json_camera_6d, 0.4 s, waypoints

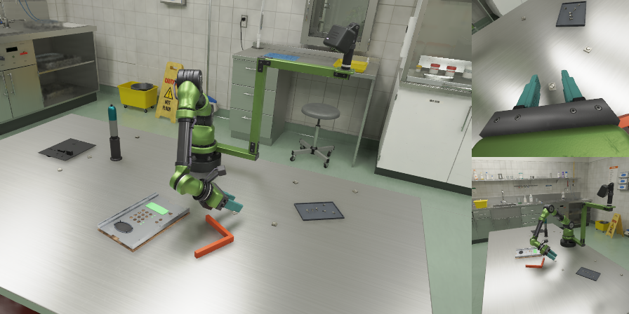R -6 152 1182, 69 36 62, 48 42 -77, 44. Camera 703, 7 -89 -44
{"arm": {"position": [-0.006, 0.152, 1.182], "rotation": [0.543, -0.832, -0.117, 0.476, 0.420, -0.773], "gripper": 0.044}}

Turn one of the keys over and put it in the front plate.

{"arm": {"position": [-0.006, 0.154, 1.182], "rotation": [0.544, -0.831, -0.118, 0.475, 0.420, -0.773], "gripper": 0.040}}
